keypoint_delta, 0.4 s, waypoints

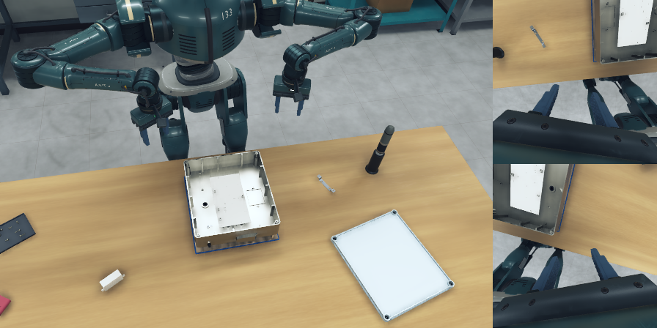R -233 955 849, -1 100 0, -74 -1 -67, 60. L 177 955 977, 0 100 0, -99 0 14, 60. Base. Camera 1978, 3 79 62, 100 -4 0

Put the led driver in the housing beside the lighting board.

R500500500 L500500500 B487450618
